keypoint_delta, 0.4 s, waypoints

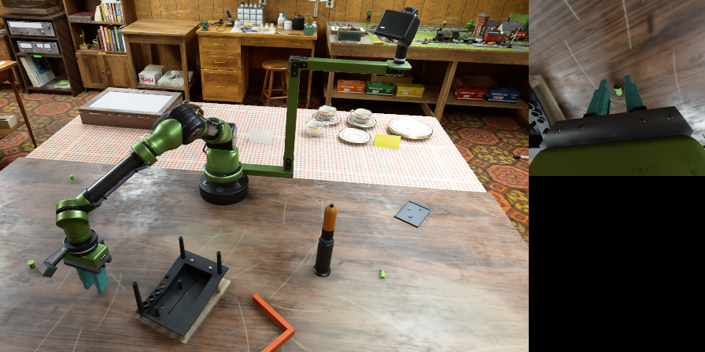R -396 727 614, 0 100 -1, -95 0 31, 28. Camera 1515, 1 55 84, 100 -2 0

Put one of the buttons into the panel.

R499514498501499502501499502
